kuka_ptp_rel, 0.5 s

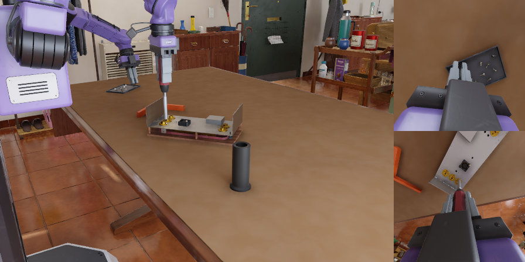R joints 168 -4 21 119 15 -57 39, 405 -113 939, -1 1 -100, -4 -100 -1, 28. L joints 114 57 23 54 -2 -84 -88, 527 536 792, 5 -38 -93, -99 -13 0, 8. Torso joints 657. Base. Camera -7 -1072 1155, 45 82 -35, 88 -48 -2

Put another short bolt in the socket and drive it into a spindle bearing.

R: GRIP(0.0)
L: PTP_REL {A1 -2.06, A2 -0.48, A3 0.60, A4 -1.09, A5 0.68, A6 0.53, A7 -1.22}
L: GRIP(9.1)
